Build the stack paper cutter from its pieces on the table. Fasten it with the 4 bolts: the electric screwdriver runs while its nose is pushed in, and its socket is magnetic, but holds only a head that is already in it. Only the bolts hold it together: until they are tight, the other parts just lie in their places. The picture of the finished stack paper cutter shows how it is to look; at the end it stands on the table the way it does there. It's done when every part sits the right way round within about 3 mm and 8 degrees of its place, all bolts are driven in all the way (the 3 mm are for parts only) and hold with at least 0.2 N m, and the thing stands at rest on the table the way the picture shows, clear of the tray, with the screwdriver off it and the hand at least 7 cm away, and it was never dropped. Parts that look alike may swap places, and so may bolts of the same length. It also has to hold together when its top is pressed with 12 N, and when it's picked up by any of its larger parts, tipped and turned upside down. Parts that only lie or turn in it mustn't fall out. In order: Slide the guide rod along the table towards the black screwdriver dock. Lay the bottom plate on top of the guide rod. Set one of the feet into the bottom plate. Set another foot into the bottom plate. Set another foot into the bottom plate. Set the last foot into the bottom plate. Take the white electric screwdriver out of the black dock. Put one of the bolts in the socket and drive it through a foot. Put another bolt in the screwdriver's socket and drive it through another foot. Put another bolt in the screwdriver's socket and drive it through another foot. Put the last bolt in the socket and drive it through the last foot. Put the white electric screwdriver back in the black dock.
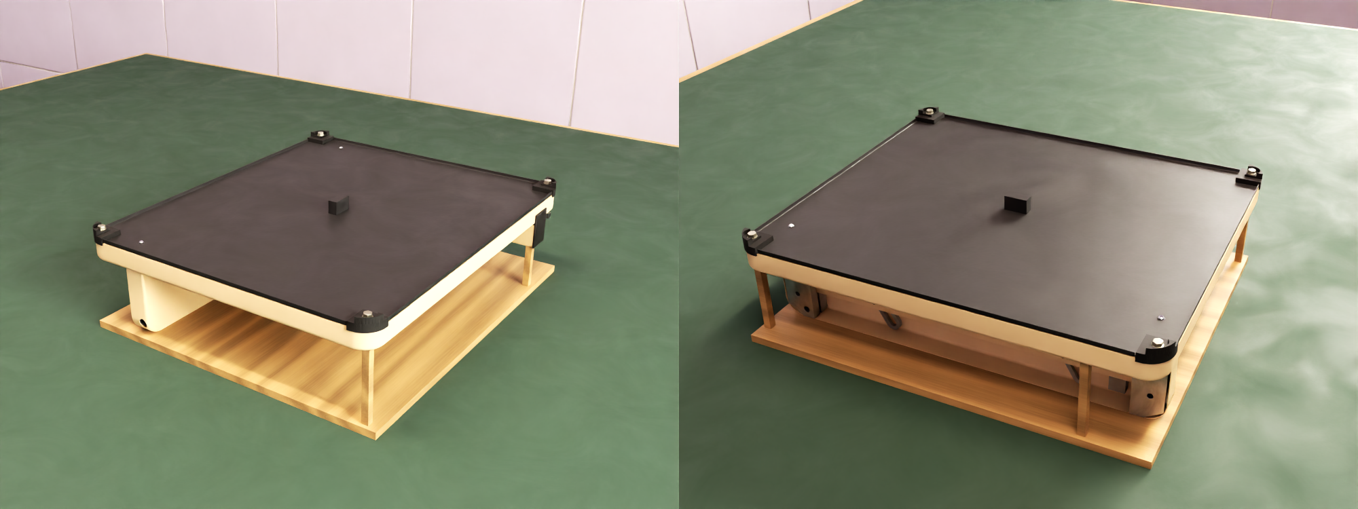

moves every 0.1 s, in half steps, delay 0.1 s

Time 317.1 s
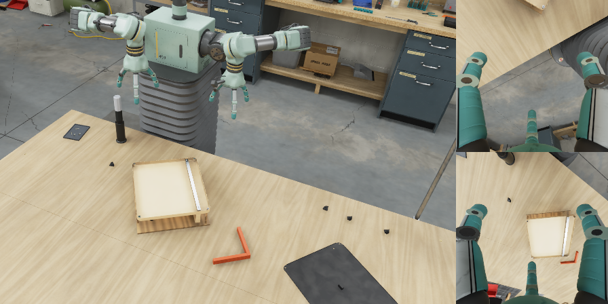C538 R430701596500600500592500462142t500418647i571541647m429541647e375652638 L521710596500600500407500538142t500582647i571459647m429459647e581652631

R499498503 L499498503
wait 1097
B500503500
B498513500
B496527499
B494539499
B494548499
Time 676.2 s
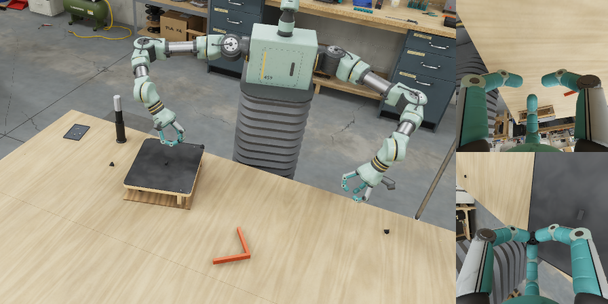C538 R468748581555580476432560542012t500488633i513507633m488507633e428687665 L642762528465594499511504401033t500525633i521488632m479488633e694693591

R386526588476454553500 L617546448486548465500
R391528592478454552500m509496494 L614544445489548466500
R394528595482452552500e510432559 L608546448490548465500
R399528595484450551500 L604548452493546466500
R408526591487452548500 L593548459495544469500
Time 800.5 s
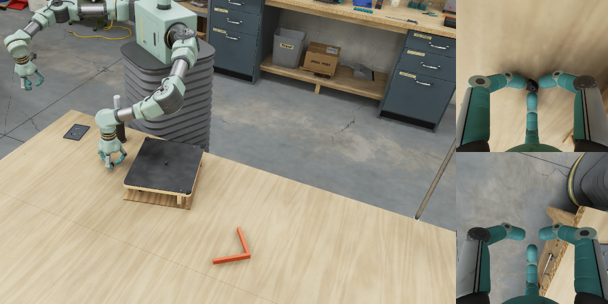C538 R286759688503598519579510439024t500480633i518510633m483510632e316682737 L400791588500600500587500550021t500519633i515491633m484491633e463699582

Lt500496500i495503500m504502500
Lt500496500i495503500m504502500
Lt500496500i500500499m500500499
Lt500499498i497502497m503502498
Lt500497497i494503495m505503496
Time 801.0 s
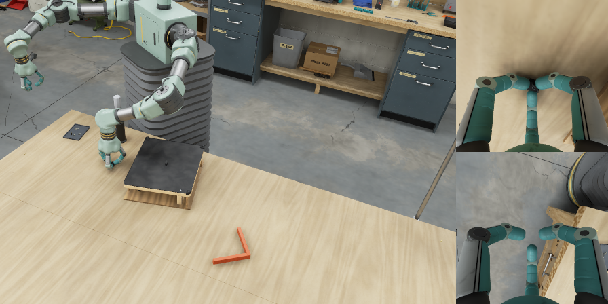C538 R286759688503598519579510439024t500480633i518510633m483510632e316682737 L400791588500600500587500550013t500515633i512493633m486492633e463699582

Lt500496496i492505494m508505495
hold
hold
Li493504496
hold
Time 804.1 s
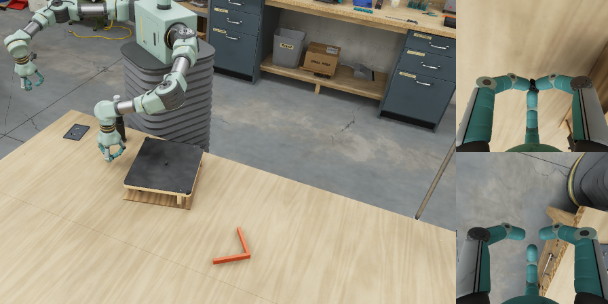C538 R286759688503598519579510439024t500480633i518510633m483510632e316682737 L400781588500600500587500550011t500515632i510494632m487493632e465694581

hold
hold
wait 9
Lt500497498
hold
hold
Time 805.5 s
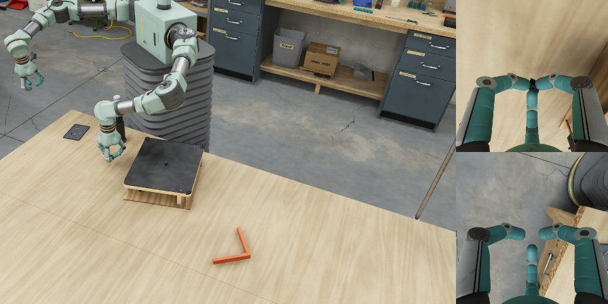C538 R286759688503598519579510439024t500480633i518510633m483510632e316682737 L400781588500600500587500550011t500515632i511494632m487493632e465694581

Lt500496498i494503496
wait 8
Li494503497
hold
Lm507505494
Li494503496
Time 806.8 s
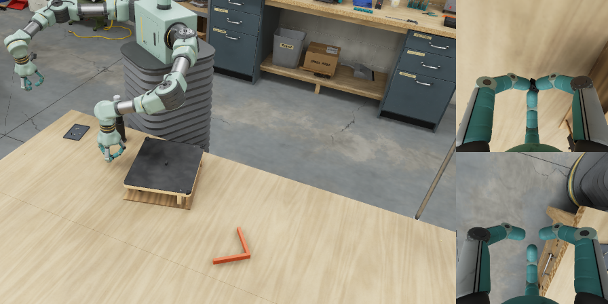C538 R286759688503598519579510439024t500480633i518510633m483510632e316682737 L400781588500600500587500550011t500515632i510494633m487493632e465694581

hold
Lm508504494
hold
hold
hold
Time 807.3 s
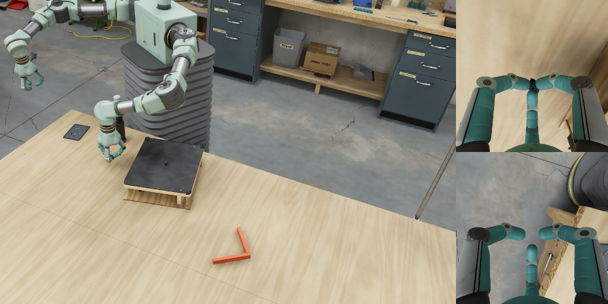C538 R286759688503598519579510439024t500480633i518510633m483510632e316682737 L400781588500600500587500550011t500515632i510494633m487493632e465694581

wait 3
B499501498
B494507487
B487516469
B481526451
B476532440
B474534436
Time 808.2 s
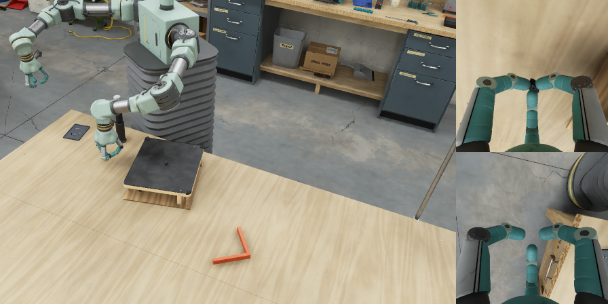C538 R292760702505598519572509432024t500480633i518510633m483510632e330682751 L395781591500600500591500541011t500515632i510494633m487493632e459694576

Li494504496 B476532440
B481526451
B487517468
hold
hold
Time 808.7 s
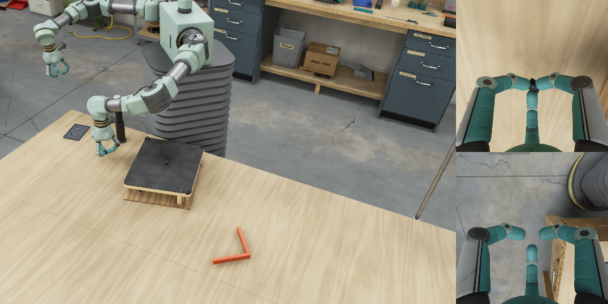C538 R308759722507598518560510420024t500480633i518510633m483510632e350683762 L391781596499600500597500525011t500515632i510494633m487493632e451694572

hold
hold
hold
Lt500497499
hold
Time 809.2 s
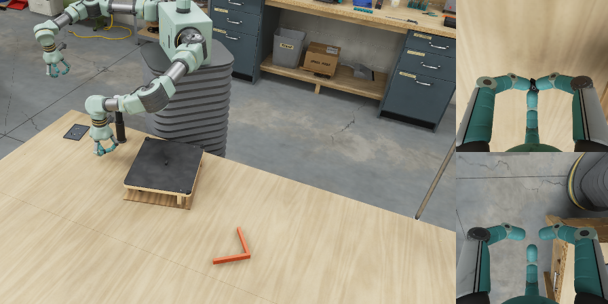C538 R307759723508598518560510420024t500480633i518510633m483510632e349682763 L390781596500600500597500525011t500515632i510494633m487493632e451694572

hold
hold
Lt500496498
hold
hold
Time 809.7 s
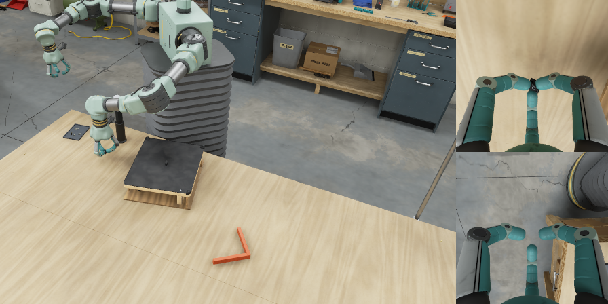C538 R307760723508598518560510420024t500480633i518510633m483510632e349682763 L390781596500600500597500525011t500515632i510494633m488493632e451694572

hold
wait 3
Lm507505494
hold
hold
hold
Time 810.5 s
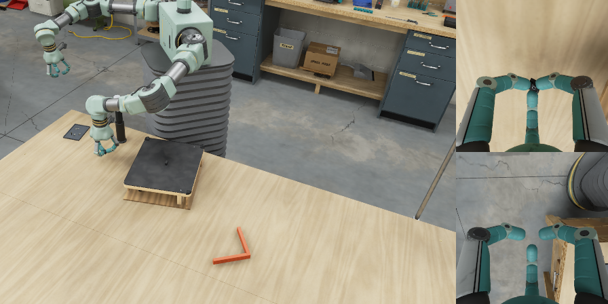C538 R307759723508598518560510420024t500480633i518510633m483510632e349682763 L390781596500600500597500525011t500515632i510494633m487493632e451694572

L503496501500498500500
L503486497502488499500
L507474490501476497500
L510466480502454495500
L517462470503432492500
L525464460504412489500
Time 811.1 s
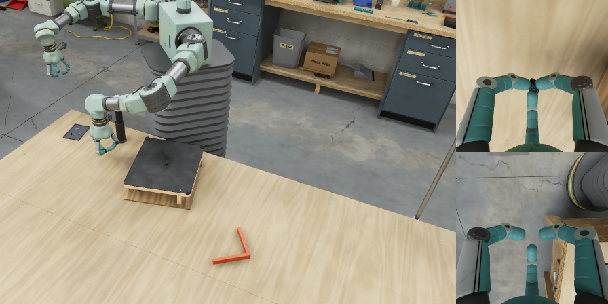C538 R307759723508598518560510420024t500480633i518510633m483510632e349682763 L392777594502600501590498543011t500515632i510494633m487493632e453692571

L532466450503400488500
L539470440502394486500
L540470438501392484500
L543470436500390485500
L543470436499390483500
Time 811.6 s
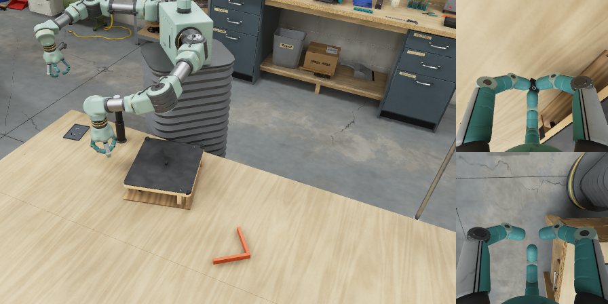C538 R307759723508598518560510420024t500480633i518510633m483510632e349682763 L398772583508599506543491590011t500515632i510494633m487493632e460691569

L545470435496390482500
L541470435494390478500
L539468436494390477500
L538468439492390477500
L540468438491392476500i494504495
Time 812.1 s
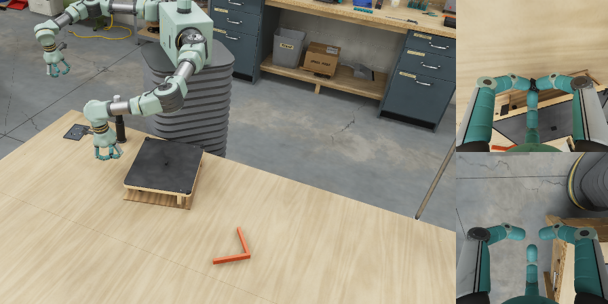C538 R307759723508598518560510420024t500480633i518510633m483510632e349682763 L406766571515598512471493596011t500515632i510494633m487493632e465689568

L540470440488392475500
L538470439487392473500
L538472439485394472500
L540472438482394471500
L541476437482394471500
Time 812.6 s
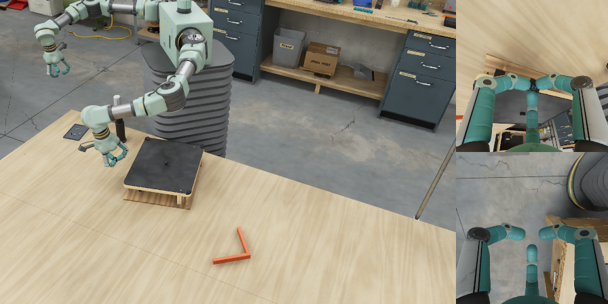C538 R308759722507598518560510420024t500480633i518510633m483510632e349682763 L413761559522596517416509554011t500515632i510494633m487493632e467688567

L542478439479394470500
L542482439479394468500
L541482437478396466500
L540484438478398466500
L536490444476404467500
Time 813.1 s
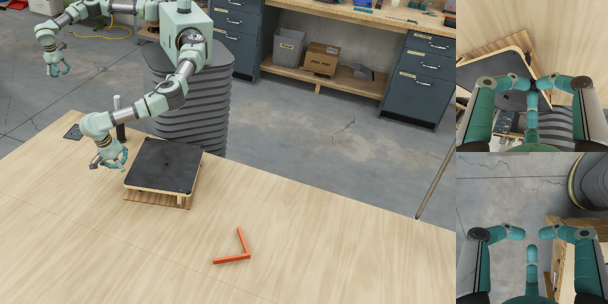C538 R308759722507598518560510420024t500480633i518510633m483510632e349682763 L421758547528593522406531487011t500515632i510494633m487493632e465687568

L532498454477414469500
L524506467481430473500
L519512478484450481500
L512510488491470489500
hold
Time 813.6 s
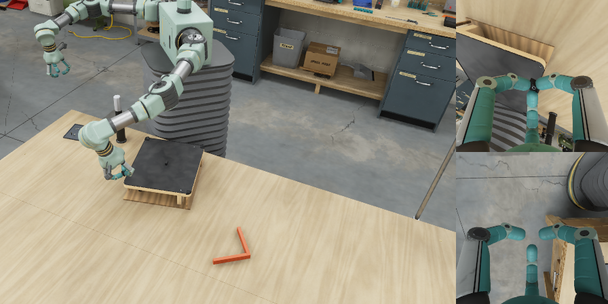C538 R307759722508598518560510420024t500480633i518510633m483510632e349682763 L425760540533591525428541445011t500515632i510494633m487493632e459689569

hold
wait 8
Lm507504495
hold
hold
L502496504500498500500
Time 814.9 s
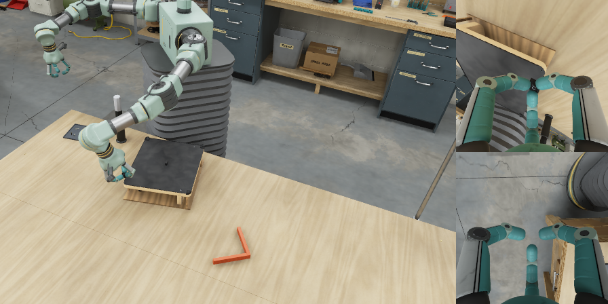C538 R308759722508598518560510420024t500480633i518510633m483510632e349682763 L426760539533591525429541443011t500515632i510495633m487493632e459689569

hold
hold
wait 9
Li495505495
hold
hold
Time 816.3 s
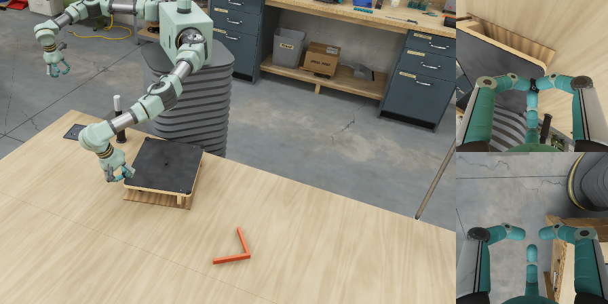C538 R308759722508598518560510420024t500480633i518510633m483510632e349682763 L426760539532591526430541442011t500515632i510495633m488493632e459689569

hold
Li494504495
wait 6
Lm507505495
hold
hold
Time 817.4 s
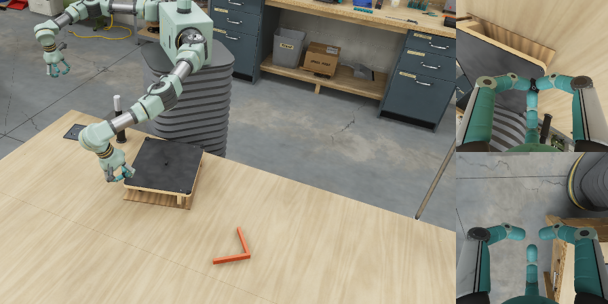C538 R308759722508598518560510420024t500480633i518510633m483510632e349682763 L426760539532591526430541442011t500515632i510495633m488493632e459689569

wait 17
L503504505498502501500t500498499i496503497m505504496
L502518508494504501500i497502498m504503497
L502534508489504501500t500499499i498501498m503503497
L500548509487506501500m502502498
L500550509487504501500t500499500i499501499m502501499
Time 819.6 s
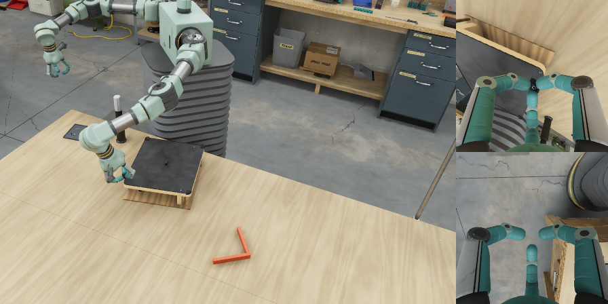C538 R308759722508598518560510420024t500480633i518510633m483510632e349682763 L426764539533592522429540442012t500516632i511495633m488494632e461691569

L500544509t500499500m501501499
L503530507
Li500501499m501501499
L505504506
L507502506
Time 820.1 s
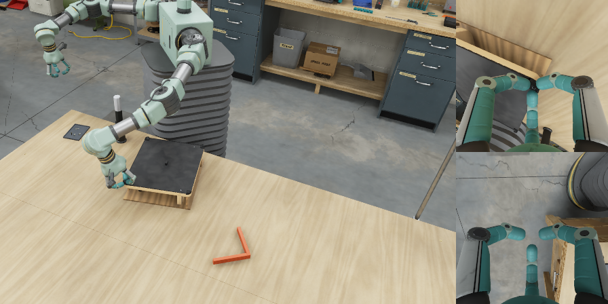C538 R308759723508598518560510420024t500480633i518510633m483510632e349682763 L425770540533593518428536441012t500516632i511494632m487493632e462694569

hold
hold
Li500501500
hold
Lt500499500
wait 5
Lm501500500
Lt500499500i499500500m501500500
Lt500501500i501499500m499499500
Lt500503500i503498500m497499500
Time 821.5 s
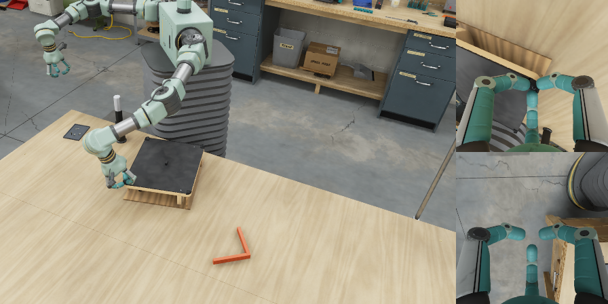C538 R307759723508598518560510420024t500480633i518510633m483510632e349682763 L425771540532593517428536441012t500516632i511494632m488493632e462694569

Lt500504500i504498500m496498500
hold
Lt500502500
Lm497498501
L503492503t500499500m497498502
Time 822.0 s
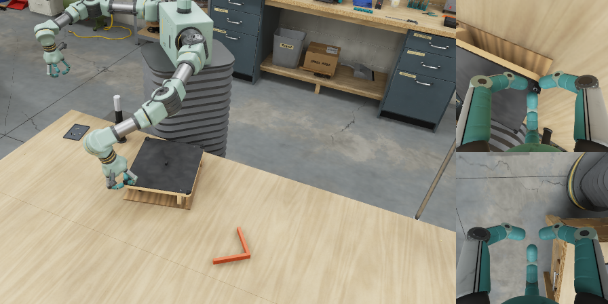C538 R308759722507598518560510420024t500480633i518510633m483510632e349682763 L426771540532593518428537441020t500520632i515492632m485492631e462694569

L503480503
L503466503
L503452501i501500500
L503448501i502499501
L503450501t500500501
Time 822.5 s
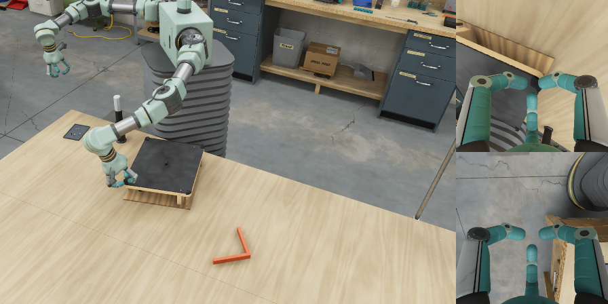C538 R308759722508598518560510420024t500480633i518510633m483510632e349682763 L426767540532593518428536441021t500519632i515492632m483490632e464691568

L503460501i502498501
Lt500501501
Li501499500
hold
hold
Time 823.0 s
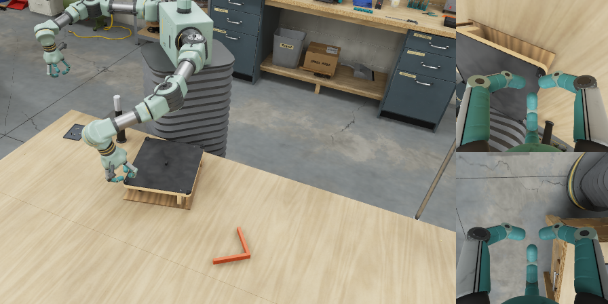C538 R307759722508598518560510420024t500480633i518510633m483510632e349682763 L426761540533593518428537441024t500520633i517490633m483490632e465689568

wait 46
L502498504498500501500
L502502504498500505500
L500508504495500509500
L500514504493498514500
L501518506493496519500
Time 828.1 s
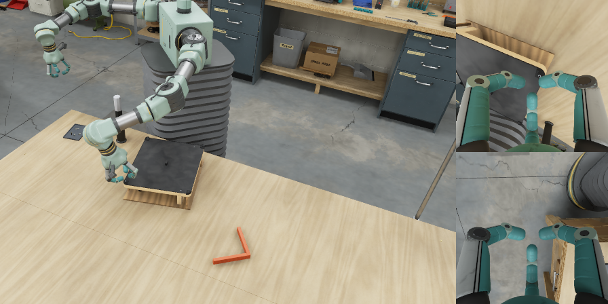C538 R307759722508598518560510420024t500480633i518510633m483510632e349682763 L426763540529594516427533441024t500520633i517490633m483490632e467689568

L499518507492496521500
L499518507492496521500
L499518507493496519500
L499520507496496515500
L501518506
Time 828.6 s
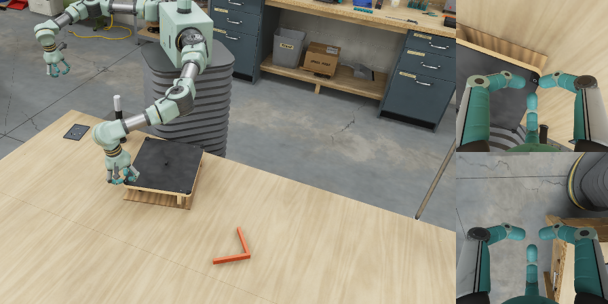C538 R308759723507598518560510420024t500480633i518510633m483510632e349682763 L426767540517598512425521437024t500520633i517490633m483490632e476691567

L501516506
hold
L501504502
hold
Lt500495500i496503500m504502500
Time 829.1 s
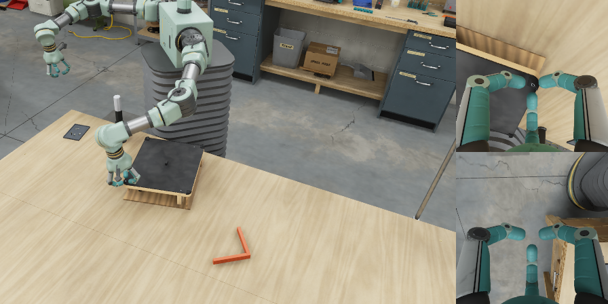C538 R308759722508598518560510420024t500480633i518510633m483510632e349682763 L425770541515598512425520437024t500520633i517490633m483490632e477693567

hold
Lt500495500i496502500m504502500
Lt500496500i495502500m504502500
Lt500496500i495502500m504502500
L502496504t500501500i500500499m504502500
